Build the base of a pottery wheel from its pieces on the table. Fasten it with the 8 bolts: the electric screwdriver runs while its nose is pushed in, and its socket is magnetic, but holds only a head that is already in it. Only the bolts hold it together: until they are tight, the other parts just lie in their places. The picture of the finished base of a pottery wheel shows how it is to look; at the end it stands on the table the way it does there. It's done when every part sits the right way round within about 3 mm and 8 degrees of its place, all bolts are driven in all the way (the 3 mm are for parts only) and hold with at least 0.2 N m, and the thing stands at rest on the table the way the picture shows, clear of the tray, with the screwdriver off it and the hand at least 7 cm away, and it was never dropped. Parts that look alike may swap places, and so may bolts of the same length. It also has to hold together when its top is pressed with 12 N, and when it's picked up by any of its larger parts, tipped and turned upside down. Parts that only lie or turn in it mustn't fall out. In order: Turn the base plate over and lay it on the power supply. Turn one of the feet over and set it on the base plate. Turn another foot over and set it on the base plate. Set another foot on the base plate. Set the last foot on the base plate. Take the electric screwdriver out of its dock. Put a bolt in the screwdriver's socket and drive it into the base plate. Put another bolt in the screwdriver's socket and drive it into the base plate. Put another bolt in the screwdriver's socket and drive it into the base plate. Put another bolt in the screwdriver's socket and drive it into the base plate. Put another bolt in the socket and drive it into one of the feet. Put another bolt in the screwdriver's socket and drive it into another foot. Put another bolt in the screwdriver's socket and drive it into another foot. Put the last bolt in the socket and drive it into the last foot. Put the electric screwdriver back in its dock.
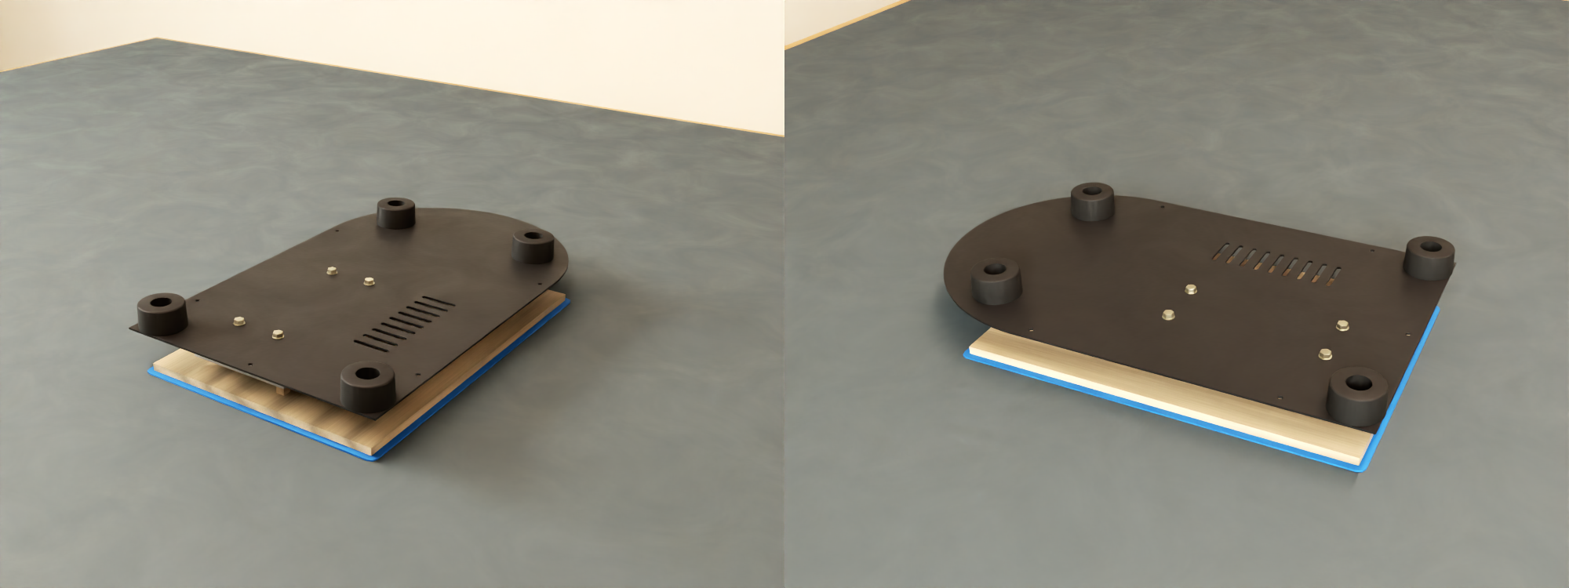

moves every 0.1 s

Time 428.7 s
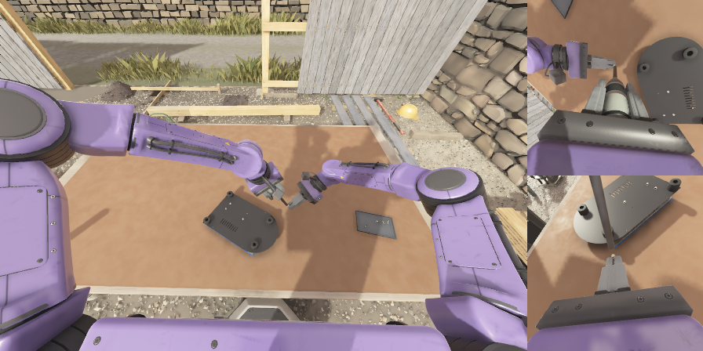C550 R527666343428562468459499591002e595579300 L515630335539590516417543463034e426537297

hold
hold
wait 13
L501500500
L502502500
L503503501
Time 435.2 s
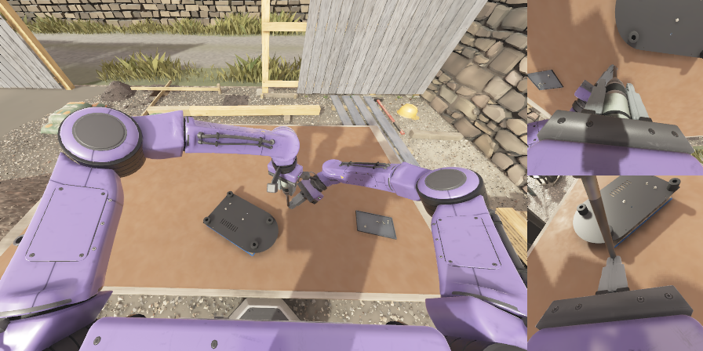C550 R527666343429563469459499591001e595579300 L522631338516599506422509562034e440551305

L500500499501508500500
hold
hold
hold
L500499500
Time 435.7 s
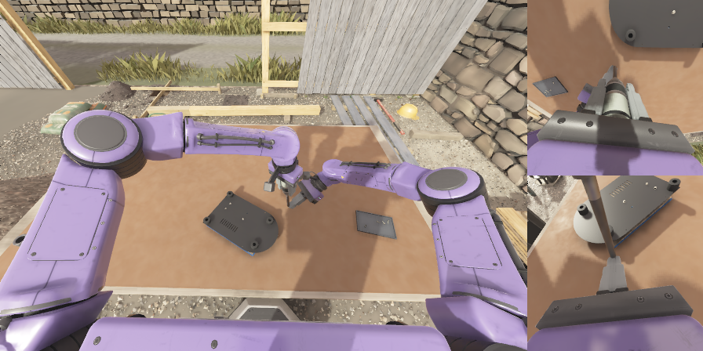C550 R527666343429563469459499591000e595579300 L522631338516599505426508567034e440552306

hold
hold
hold
hold
hold
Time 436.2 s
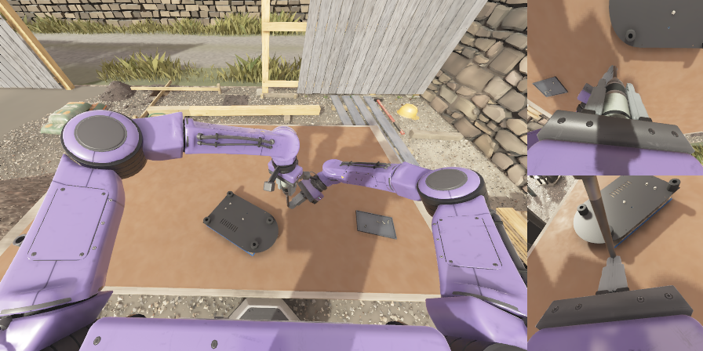C550 R527666343429562469459499591000e595579300 L521631338516599505426508567034e440552306

hold
hold
hold
hold
hold
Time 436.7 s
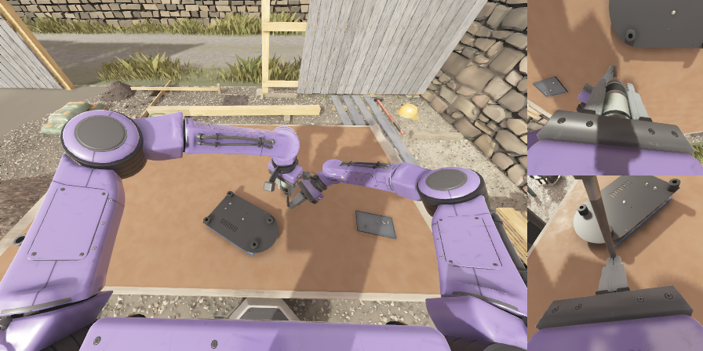C550 R527666343429562469459499591000e595579300 L522631338516599505426508567034e440552306

hold
hold
hold
hold
R499500499500500500514
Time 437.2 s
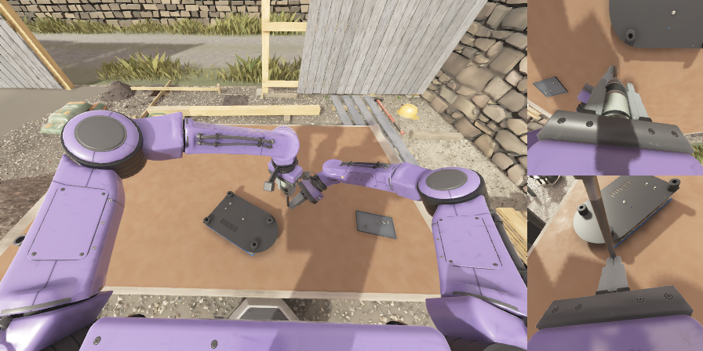C550 R527666343429563469459499591001e595579300 L522631338516599505426508567034e440552306

R499500499500500500509
R500500500
R504497501 L500497500
R508494503 L499495499
R520492502503499500500 L495492499499496501500
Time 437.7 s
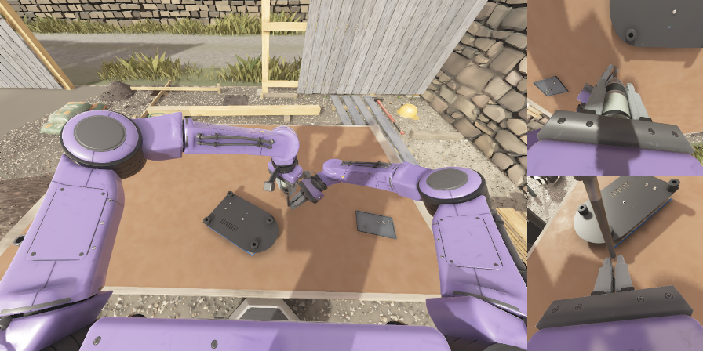C550 R528665343429563468459499591009e596578300 L522631338516599505426509567034e440552306

R531493500506497500500 L488491500498490501500
R545494497509495500500 L475492501496479502500
R553494495511494500500 L462495503494469503500
R558494493512493499500 L451498503493461504500e477483491
R559492492513493497500 L445503503493456504500
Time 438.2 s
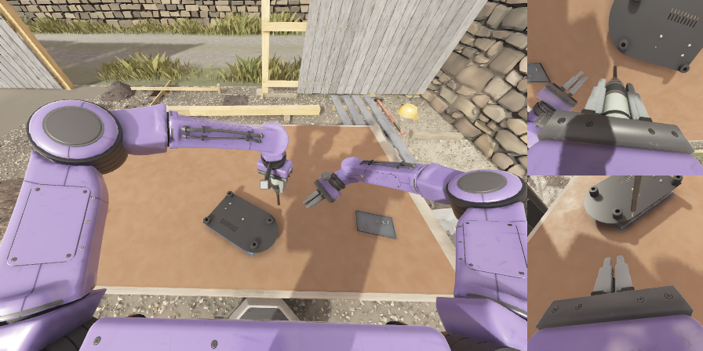C550 R546662342430566472453487587009e605574294 L512629339512599504409509541034e434546303

R560490490513493495500e533486471 L442507502493454505500
R561489488514493494500 L442510501494454506500
R561489487514493492500 L446513499495457506500
R561489487514493490500 L454515498496462506500
R561491487515493486500 L469516497498474504500e493496497
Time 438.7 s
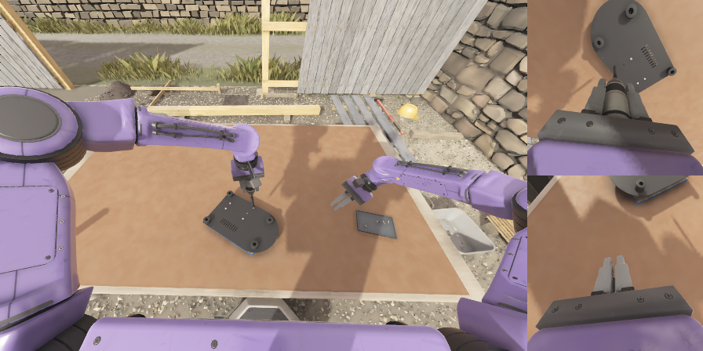C550 R571658338439577481443475579009e619567280 L491633340503600500402503479034e426539298

R561494487515493483500e525486460 L483515498499486502500
R559500487516493479500 L494511499
R557506488516493476500
R551514490516494474500
R544520492515495472500e508493479
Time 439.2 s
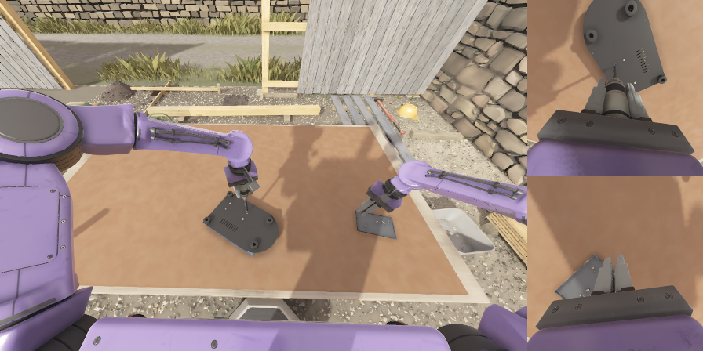C550 R596659333466594496429477567009e628562265 L486638340501600500406501467034e425541299

R536527495514495471500
R530532497512496471500
R523534499511496473500e487488522
R517534500509497476500
R510529500507498484500
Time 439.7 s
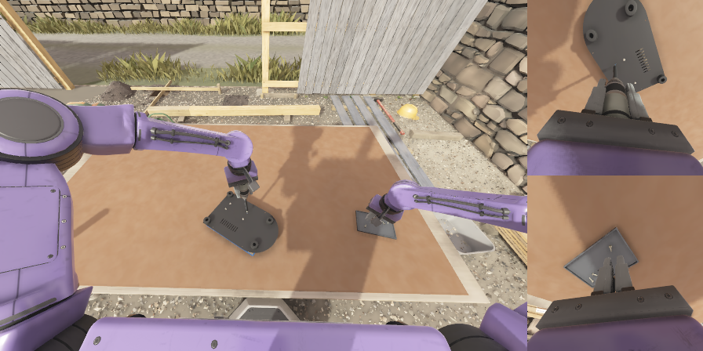C550 R608673332503599511420496560009e626559268 L487638340502600500406501467034e425541299

R504523500
R501514500502499497500
hold
hold
hold
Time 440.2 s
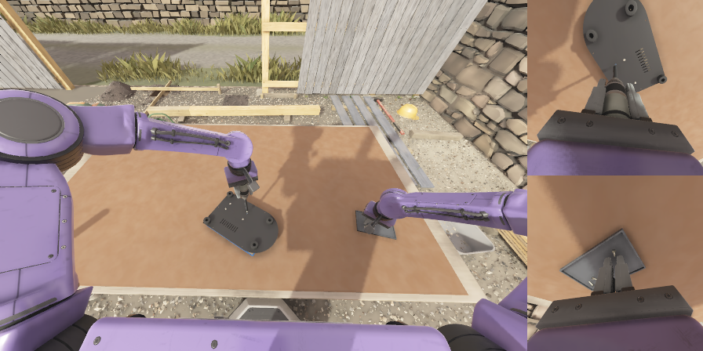C550 R610679332510598515419500559009e623559273 L487638340502600500406501467034e425541299

hold
hold
hold
hold
hold
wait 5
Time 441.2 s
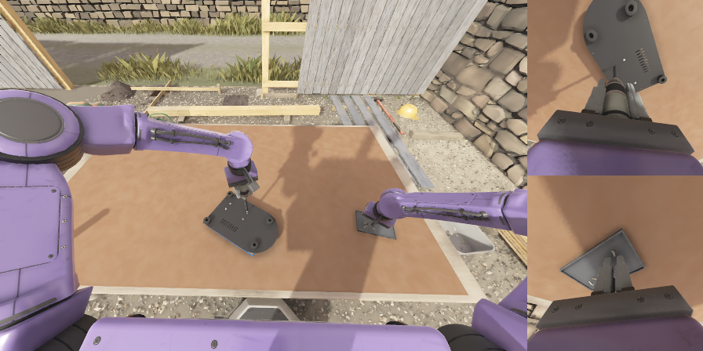C550 R610679332510598515419500559009e623559273 L487638340502600500406501467034e425541299

hold
hold
hold
hold
hold
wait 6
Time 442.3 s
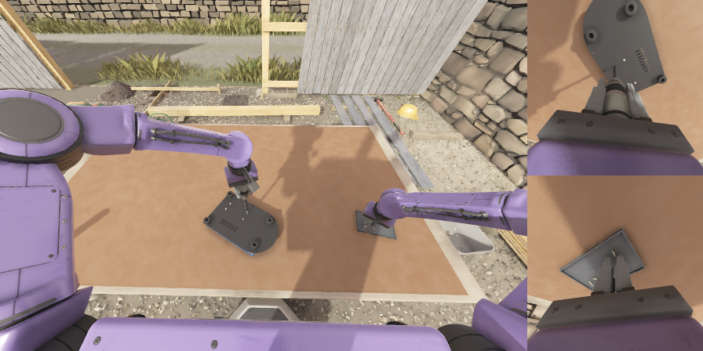C550 R610679332510598515419500559009e623559273 L487638340502600500406501467034e425541299

hold
hold
hold
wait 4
R500500500500501500500
R500501500500503500500
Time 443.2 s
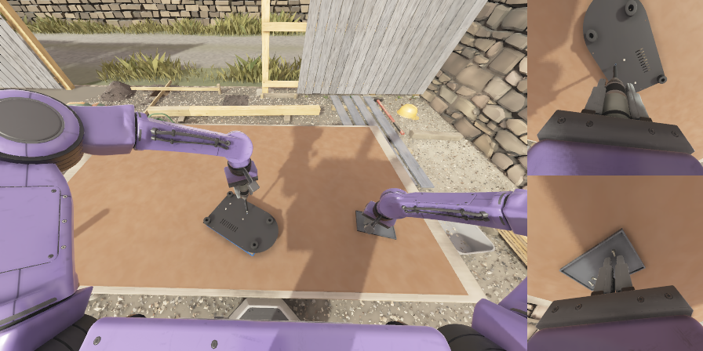C550 R610679332510598515419500559009e623559273 L487638340502600500406501467034e425541299

R500503499500505499500
R500505499500505499500
R500506499500504500500
R500506500
R501505500
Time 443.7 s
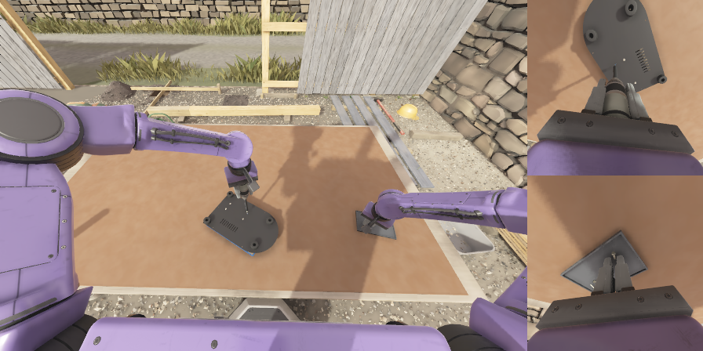C550 R610681331512598514423500563009e622560275 L487638340502600500406501467034e425541299

R501504500501501500500
R500503499
R500502499
hold
R500501499500500500491
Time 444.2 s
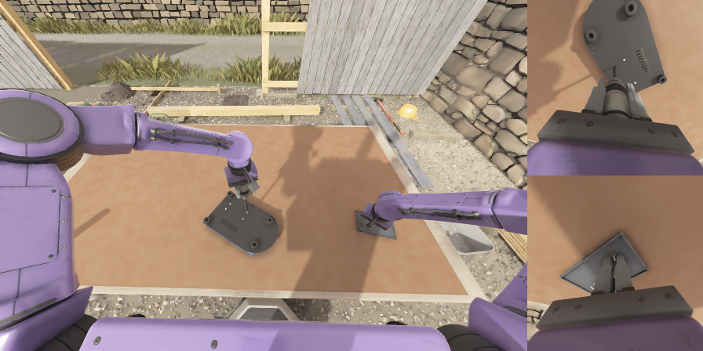C550 R610682332512598515423500564009e621560276 L487638340502600500406501467034e425541299

hold
hold
hold
hold
hold
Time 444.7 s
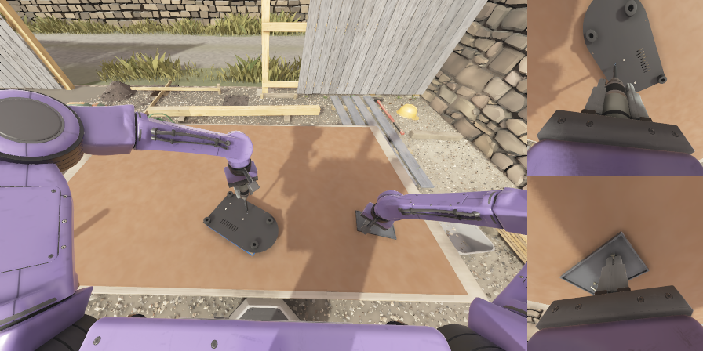C550 R610682332512598514423500564002e621560276 L487638340502600500406501467034e425541299

hold
hold
hold
hold
hold
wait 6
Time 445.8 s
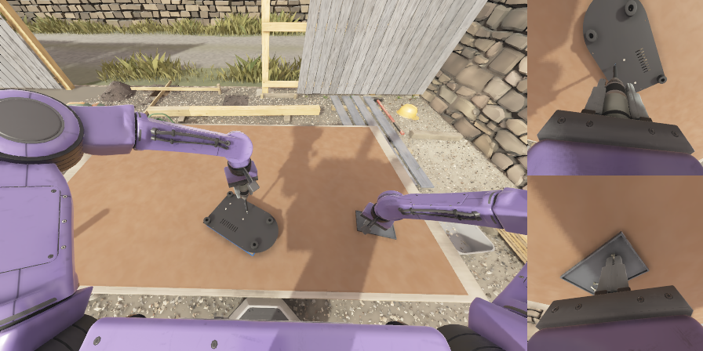C550 R610682332512598514423500564002e621560276 L487638340502600500406501467034e425541299

hold
hold
hold
hold
hold
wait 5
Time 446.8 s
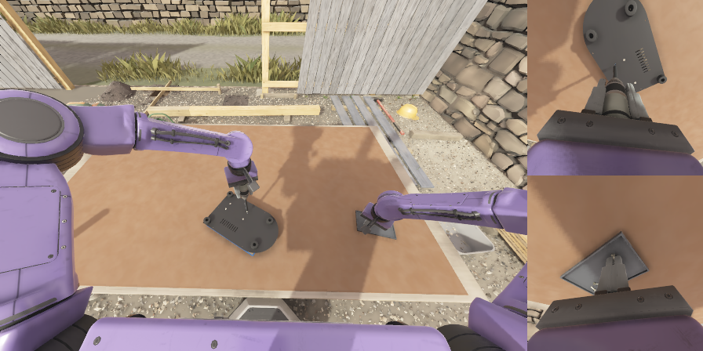C550 R610682332512598514423500564002e621560276 L487638340502600500406501467034e425541299

hold
hold
L500500498
L500502498
L500504497
L500505498
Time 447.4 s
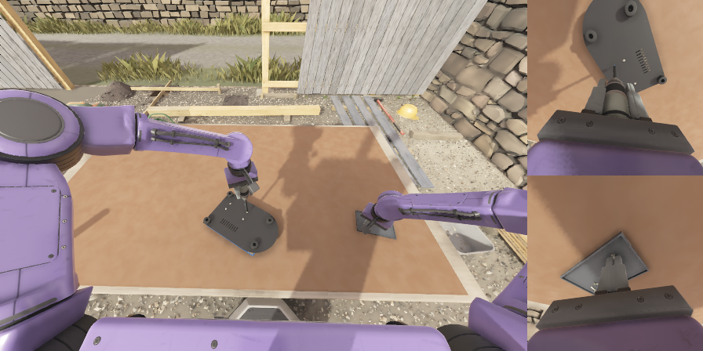C550 R610682332512598515423500564002e621560276 L487639340502600500406501467034e425541299

L500504499
L500503499
L500503500
L500503500
L500504500
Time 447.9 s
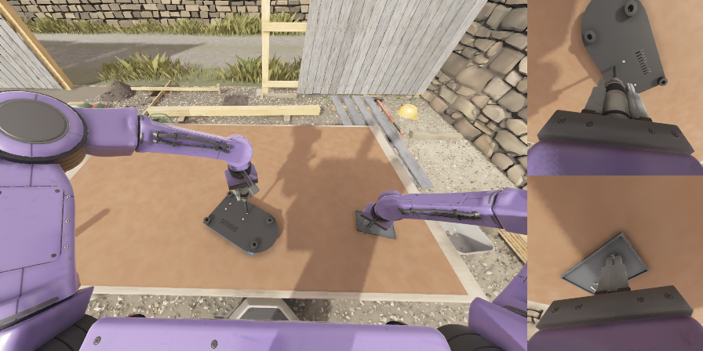C550 R610682332512598514423500564002e621560276 L487641339502600500406501467034e426541300

L500504500
L500505500
L500505500
L500504500
R500500500 L500499500
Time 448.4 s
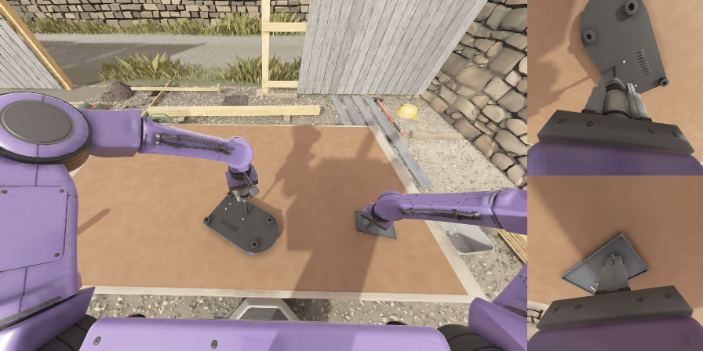C550 R610682332512598515423500564002e621561276 L487643340501600500406501467034e426542300

hold
hold
hold
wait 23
L499501500
L499503500
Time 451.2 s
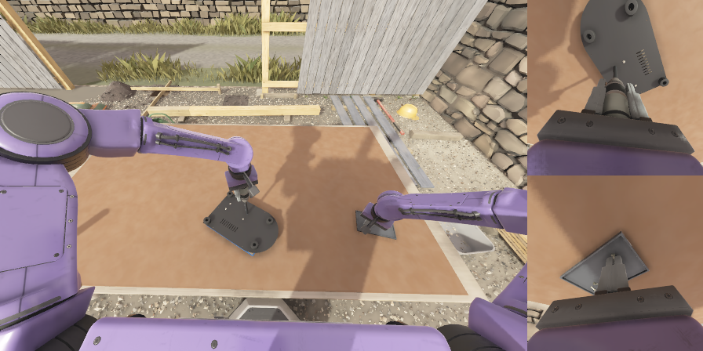C550 R610682332512598515423500564002e621560276 L486642339502600500406501467034e426542300

L500505500
L500506500
hold
hold
hold
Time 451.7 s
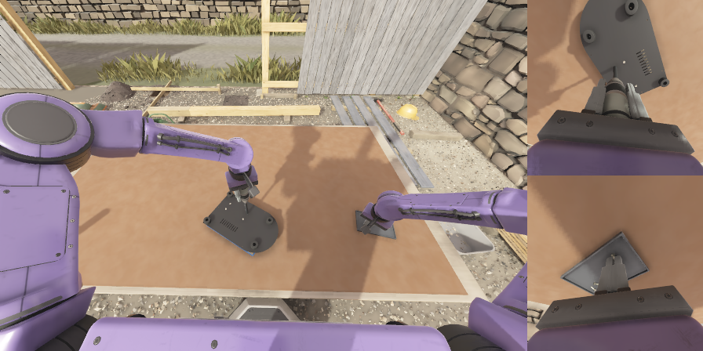C550 R610682332512598515423500564002e621560276 L486643340501600500406501467034e426542301

hold
hold
hold
hold
L500503500
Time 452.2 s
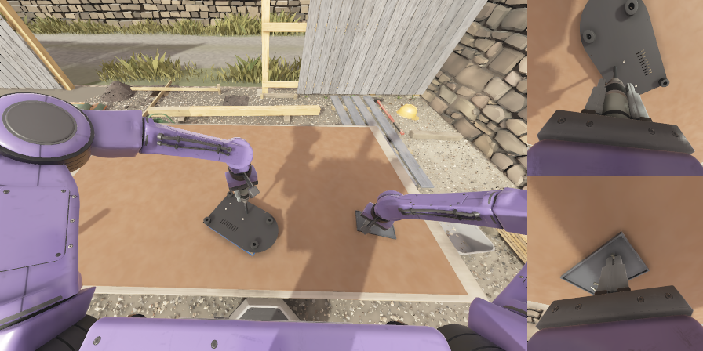C550 R610682332512598515423500564002e621560276 L486643340501600500406501467034e426542301

hold
hold
L500501500
L500498500
hold
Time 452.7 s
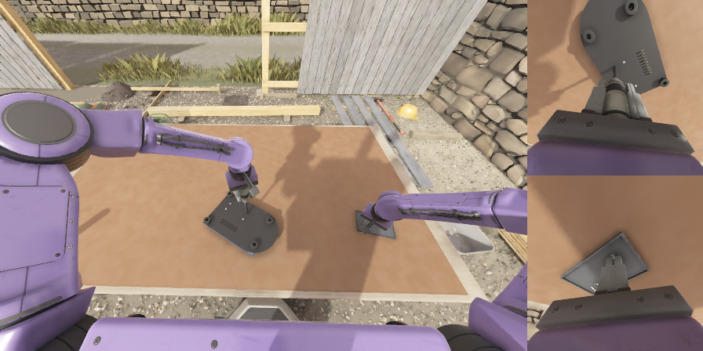C550 R610682332512598515423500564002e621560276 L486643340501600500406501467034e427542300

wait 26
L500501500
L500503500
L500505500
L500506500
L500506500
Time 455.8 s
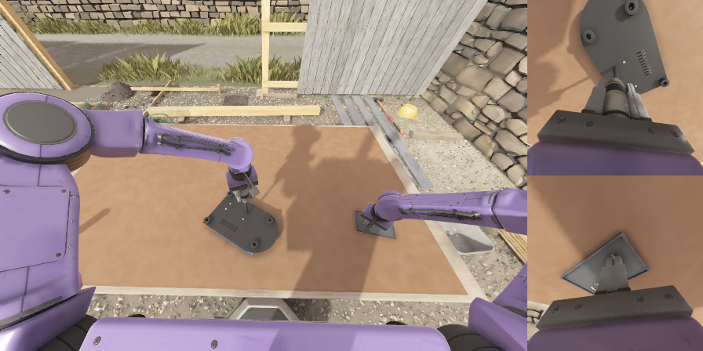C550 R610682332512598515423500564002e621560276 L486643340501600500406501467034e427542301

hold
hold
hold
hold
hold
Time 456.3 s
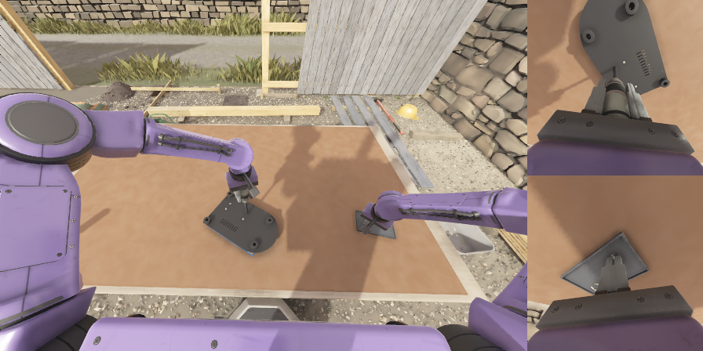C550 R610682332512598515423500564002e621560276 L487644340501600500406501467034e427542301

hold
hold
hold
L500504500
hold
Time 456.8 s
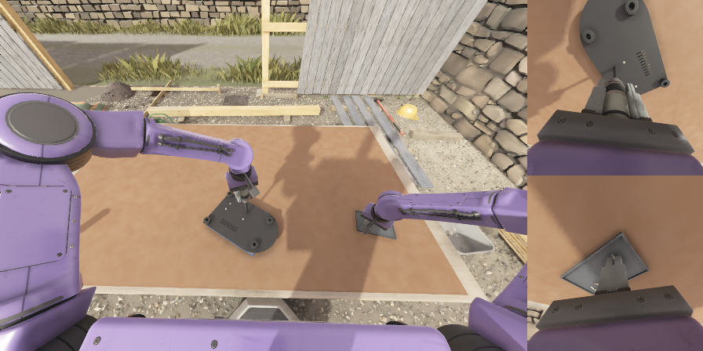C550 R610682332512598515423500564002e621560276 L487644340501600500406501467034e427543301

hold
hold
L500504500
hold
hold
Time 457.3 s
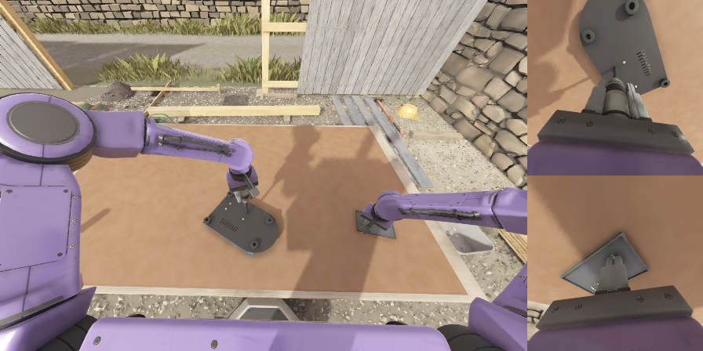C550 R610682332512598515423500564002e621560276 L487644340501600500406501467034e427543301

hold
hold
hold
hold
hold
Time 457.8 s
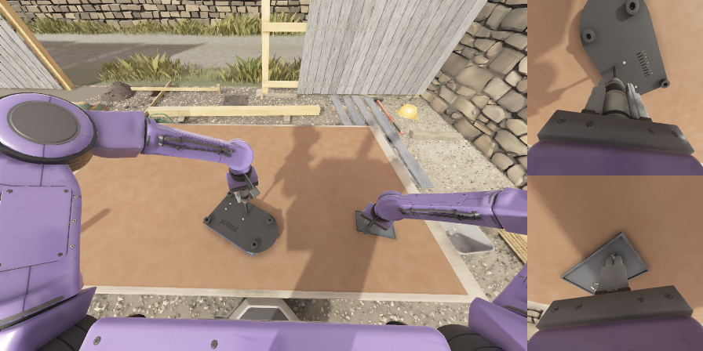C550 R610682332512598515423500564002e621560276 L487644340501600500406501466034e427543301

hold
hold
hold
hold
hold
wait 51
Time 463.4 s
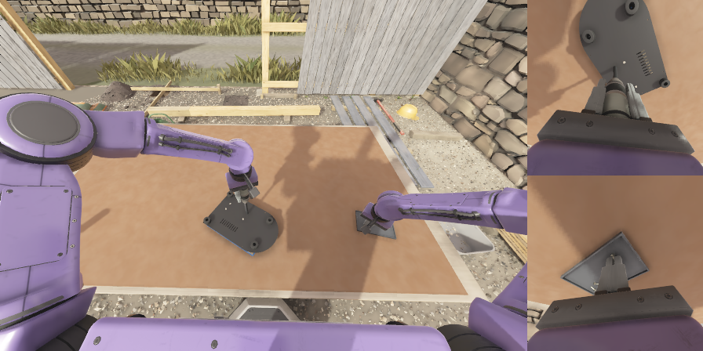C550 R610682332512598515423500564002e621560276 L487644340501600500406501467034e427543301

hold
hold
hold
R500496500 L500500500
R498491501499500501500 L499497500
